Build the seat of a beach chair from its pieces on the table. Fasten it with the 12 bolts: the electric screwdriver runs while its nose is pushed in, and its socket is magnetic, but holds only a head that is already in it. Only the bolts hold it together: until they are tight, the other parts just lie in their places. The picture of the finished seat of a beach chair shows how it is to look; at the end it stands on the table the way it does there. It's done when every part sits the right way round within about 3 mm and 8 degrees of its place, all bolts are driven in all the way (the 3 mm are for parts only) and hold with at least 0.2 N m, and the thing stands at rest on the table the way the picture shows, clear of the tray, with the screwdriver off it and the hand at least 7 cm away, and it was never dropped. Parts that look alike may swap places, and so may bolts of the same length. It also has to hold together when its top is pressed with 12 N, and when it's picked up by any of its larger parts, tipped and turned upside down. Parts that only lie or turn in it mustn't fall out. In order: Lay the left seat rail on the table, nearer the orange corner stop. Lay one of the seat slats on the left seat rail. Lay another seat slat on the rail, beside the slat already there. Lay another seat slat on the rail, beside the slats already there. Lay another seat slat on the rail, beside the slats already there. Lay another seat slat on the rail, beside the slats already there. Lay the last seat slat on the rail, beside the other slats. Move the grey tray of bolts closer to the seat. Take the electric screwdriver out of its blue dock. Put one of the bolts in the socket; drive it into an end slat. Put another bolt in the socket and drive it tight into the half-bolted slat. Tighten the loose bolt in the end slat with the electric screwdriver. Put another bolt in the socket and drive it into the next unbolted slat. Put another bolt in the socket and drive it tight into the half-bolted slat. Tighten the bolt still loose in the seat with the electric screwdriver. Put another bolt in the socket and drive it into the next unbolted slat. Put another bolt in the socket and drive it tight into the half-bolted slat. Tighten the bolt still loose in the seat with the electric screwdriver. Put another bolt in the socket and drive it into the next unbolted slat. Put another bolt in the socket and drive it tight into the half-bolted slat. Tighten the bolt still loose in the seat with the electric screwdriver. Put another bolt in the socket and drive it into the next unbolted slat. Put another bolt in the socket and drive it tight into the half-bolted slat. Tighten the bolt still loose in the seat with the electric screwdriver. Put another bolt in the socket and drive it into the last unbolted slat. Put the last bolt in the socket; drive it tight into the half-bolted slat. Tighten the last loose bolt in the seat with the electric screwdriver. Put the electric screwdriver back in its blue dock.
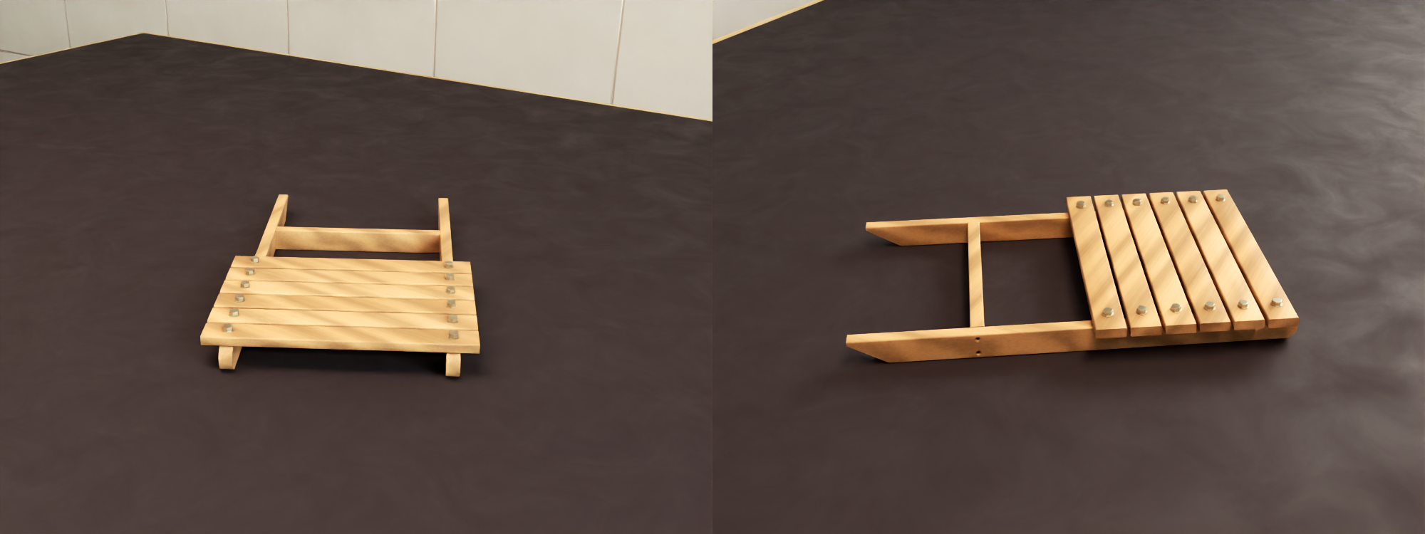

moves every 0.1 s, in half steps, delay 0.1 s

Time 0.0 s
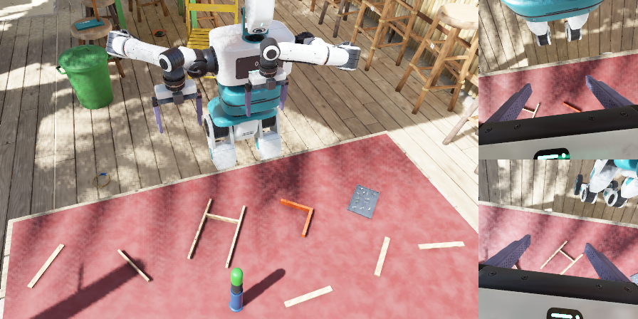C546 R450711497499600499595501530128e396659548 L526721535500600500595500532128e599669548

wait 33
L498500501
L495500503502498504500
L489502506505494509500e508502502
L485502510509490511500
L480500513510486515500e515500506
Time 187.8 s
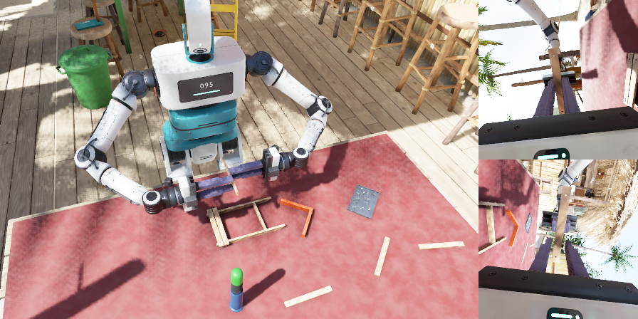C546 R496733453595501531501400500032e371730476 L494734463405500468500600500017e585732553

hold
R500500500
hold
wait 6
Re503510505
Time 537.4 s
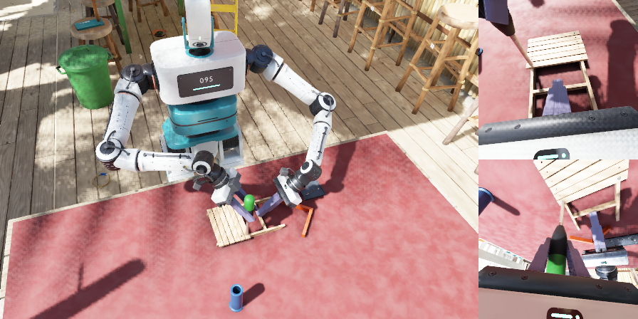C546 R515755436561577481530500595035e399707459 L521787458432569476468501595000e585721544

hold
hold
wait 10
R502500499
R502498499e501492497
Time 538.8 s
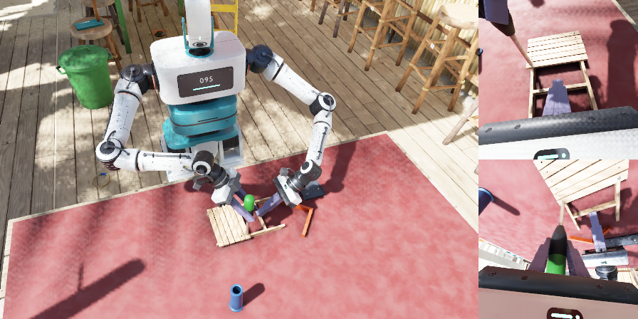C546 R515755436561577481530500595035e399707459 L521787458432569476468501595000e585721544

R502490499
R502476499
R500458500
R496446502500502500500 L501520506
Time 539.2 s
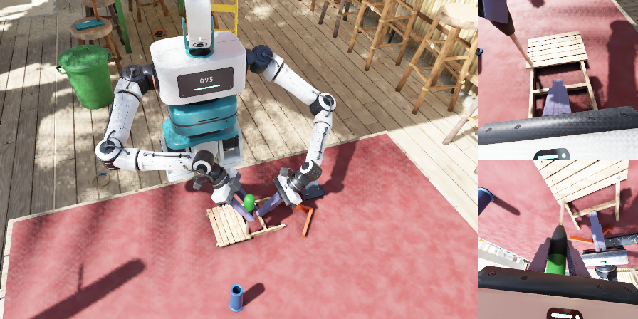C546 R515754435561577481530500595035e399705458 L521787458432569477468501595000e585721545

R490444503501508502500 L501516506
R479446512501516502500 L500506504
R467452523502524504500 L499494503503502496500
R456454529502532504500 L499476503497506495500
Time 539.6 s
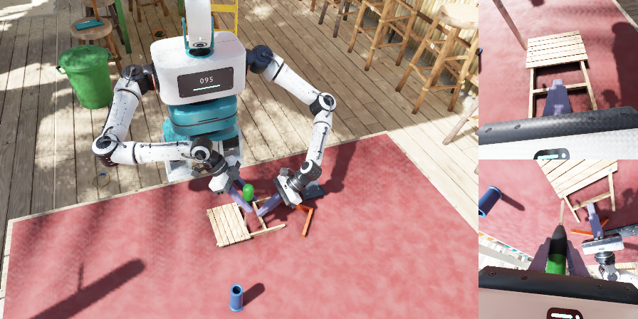C546 R512742437559578478536499593035e398700457 L521787458432570477468500595000e585721544

R451456531501538502500 L505462504490512494500
R448460533500538500500e487470498 L517466511477526487500
R448460533500538500500 L526478518466540480500e517478514
R449460532499536498500 L535490522459554475500
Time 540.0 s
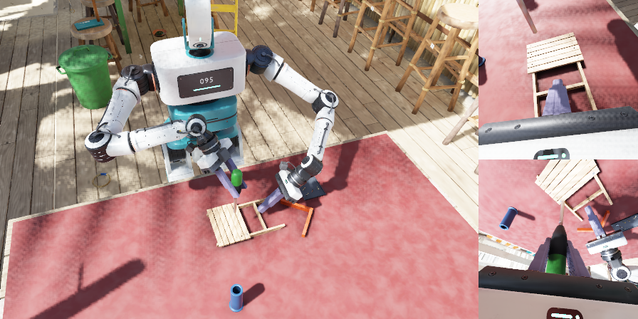C546 R502732443550578463560499580035e394694457 L523781460435572478479510597000e588719546

R456462529496534497500 L539498524452562471500
R466476521497524499500 L539506529452566471500
R479482512499516498500 L541502525454570471514
R489492506 L540504526457572471506
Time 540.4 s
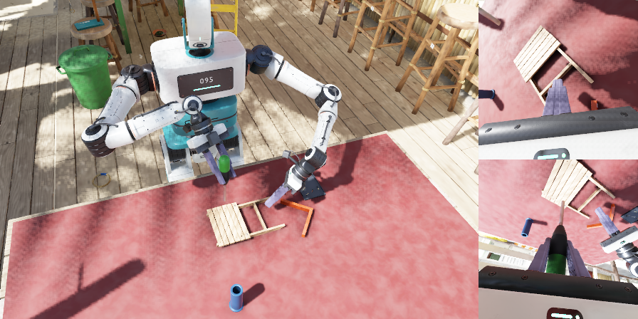C546 R492725449541577451577500564035e394688457 L531779465442579480527542586000e591714550

L540502526457572471507
L541502528459572472500e511480517
L542502527462574473500
L542502527465576474500
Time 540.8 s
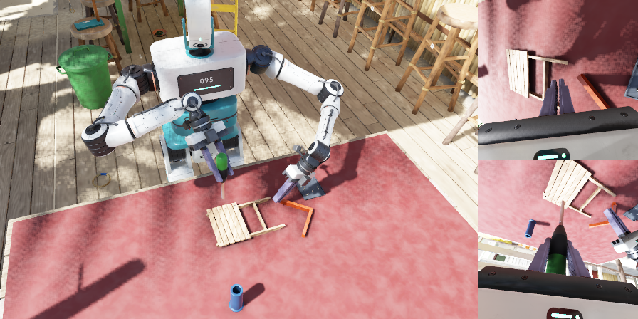C546 R491724450540577450579499561035e395688457 L539780472450585483575552541003e593711554

L541502528466578475500
L541502528468578474500
L542502527470578475504
L542500527473580476500
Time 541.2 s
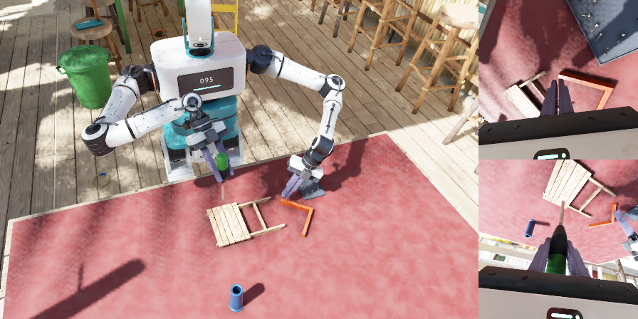C546 R491724450540577450579499561035e395688457 L548780478459590487590537478004e595708558

L542500527473582476500
L540500526476582477500
L541502528479582478500e507482517
L542502527479584479500
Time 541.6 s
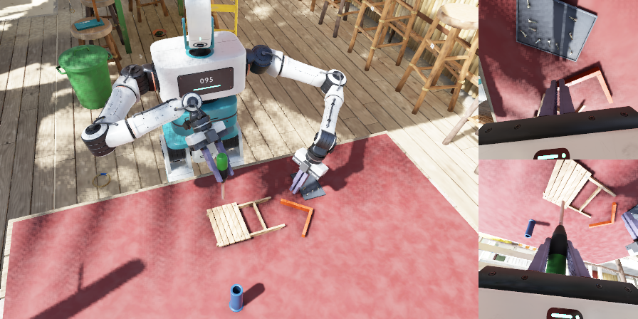C546 R491724450540577450579499561035e395688457 L558780484470595490563512424006e596706563

L541502528482584480503
L541502528487584480500
L541500528489586481500
L540500526490586482500
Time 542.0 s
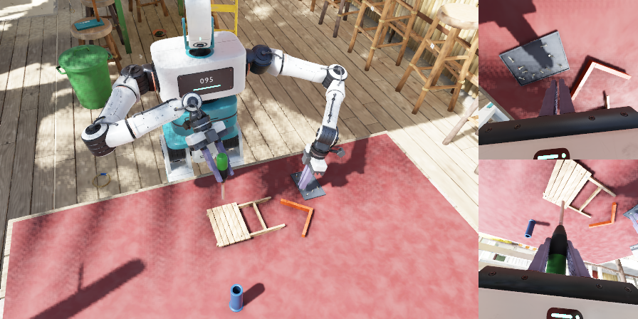C546 R491724450540577450579499561035e395688457 L567781491480598494505495400008e597702567

L542500527490586482500
L542500527493586483500
L541500528498586483500
L537504525498580485505
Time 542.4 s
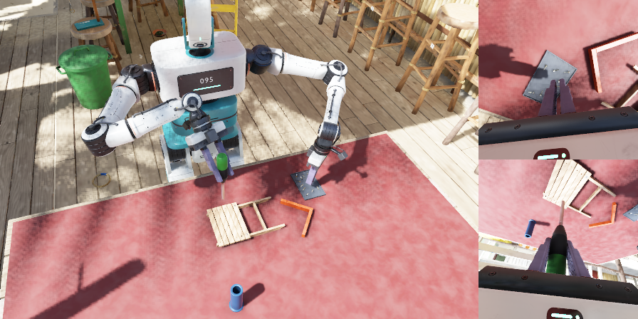C546 R491724450540577450579499561035e395688457 L576781497490599497442492419008e598700571

L534510520500570488500
L522522515502550492500
L515530510502530495500
L507526505501514497497
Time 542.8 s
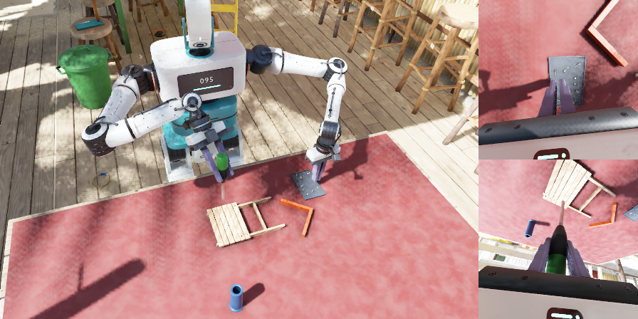C546 R491724450540577450579499561035e395688457 L583783501499600500409499459013e598699573

L501518502
L498510501
L500504500e502494499
hold
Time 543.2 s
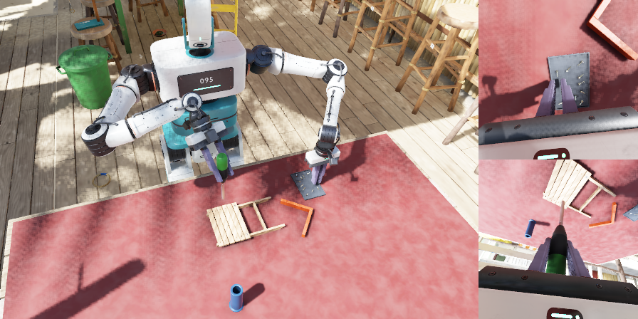C546 R491724450540577450579499561035e395688457 L584788502500600501406500465010e598700573

hold
hold
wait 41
L501502497500502500500
L501506493498504501503
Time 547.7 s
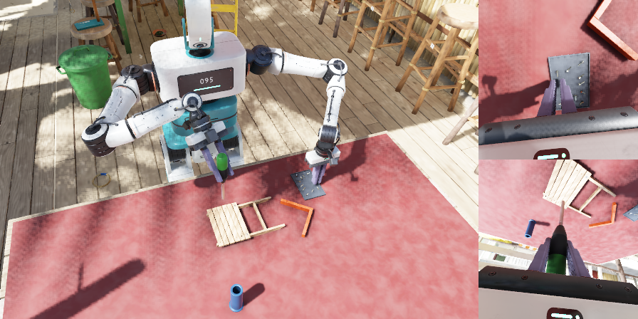C546 R491724450540577450579499561035e395688457 L584788502500600500407500464010e598700572

L501508490498506501500
L503510489500506500500
L504512491500504500500
L503512496500502500495
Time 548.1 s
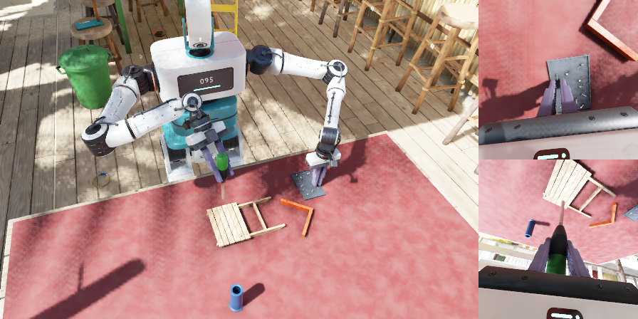C546 R491724450540577450579499561035e395688457 L584789500500600500405500468013e598701571

L500510500
L500510500
L500508500500500500504
L495508498499500503493
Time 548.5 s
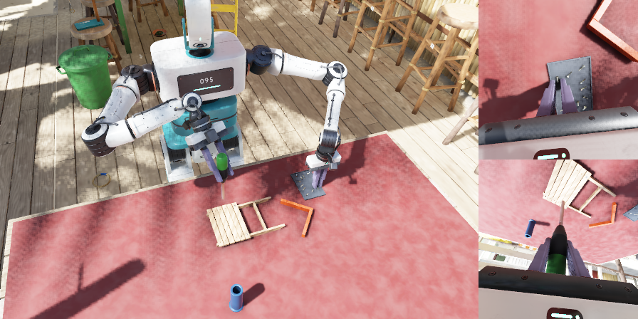C546 R491724450540577450579499561035e395688457 L585791499500600500405500469007e598701570

hold
hold
hold
hold
hold
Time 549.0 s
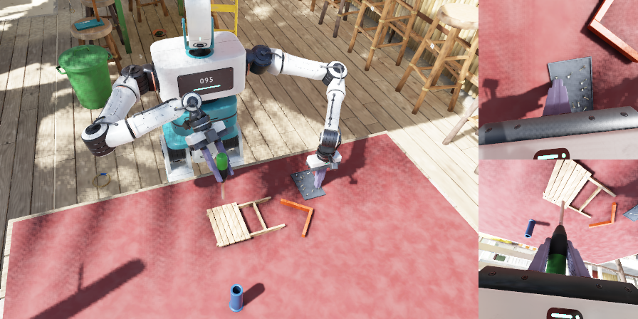C546 R491724450540577450579499561035e395688457 L585791499499600500405499469000e598701570

hold
L498502501
L498490501
L495474498499490503500
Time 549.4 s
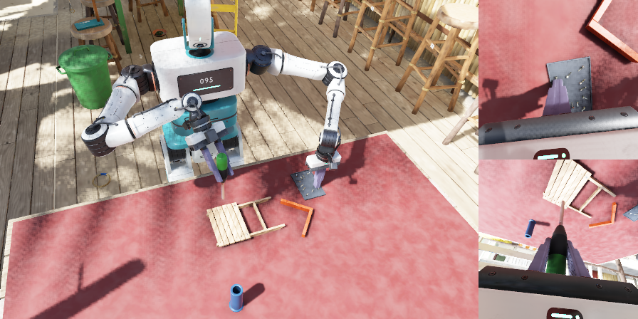C546 R491724450540577450579499561035e395688457 L584791499499600500405499469000e597702570

L485462494497476506500
L473468488495454512500
R503498501 L462482480494432519500
R512500505 L454492479496418525500
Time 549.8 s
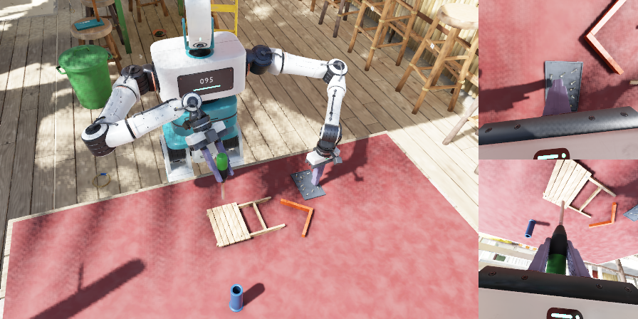C546 R491724450540577450579499561035e395688457 L580784497493600496417492445000e598700572

R525504509 L453492478498414529500
R543506513 L452492476503414530500
R558506518499502503500 L452492476506416531500
R563506520 L452492479508416535500
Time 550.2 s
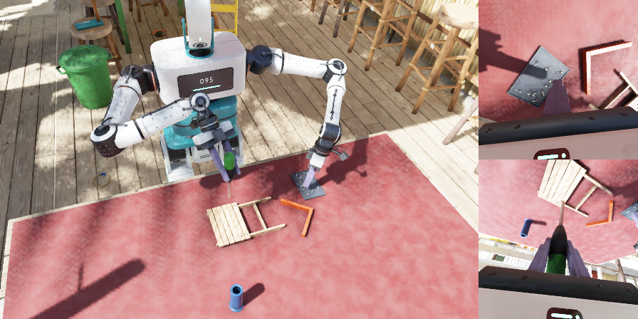C546 R498725452539577450579499561035e401688456 L570783492478596486470479407000e598700573

R564506522 L452490479511416537500e500496504
R551504518 L449492478515420540500
R535502513 L450492475519422542500
R518502508 L452492479522422545500
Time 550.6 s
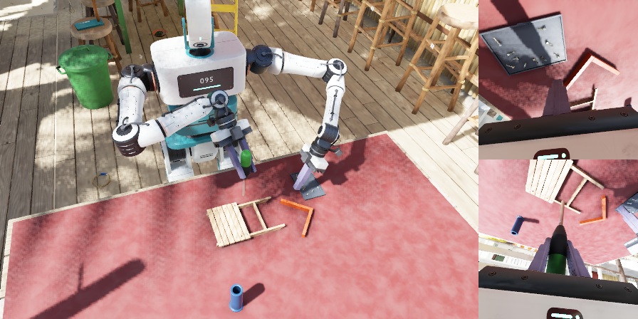C546 R511727456538577449580501560035e417688456 L559781487462589475536490407000e598700574

R506500503 L453488478525424546500
R501498502 L451490477528428546500
L451490477531430547500
L452490479534432550500
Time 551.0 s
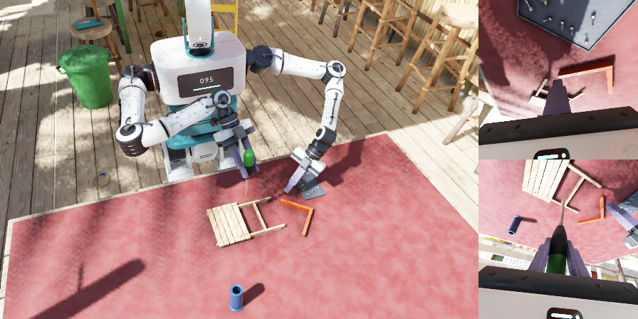C546 R512727457538577449580500561035e420688457 L548779482449579467578526443000e597703574

L454488479536436553500
L454488479539438554500e497510490
L455488477542440555500
L452488476543444556500
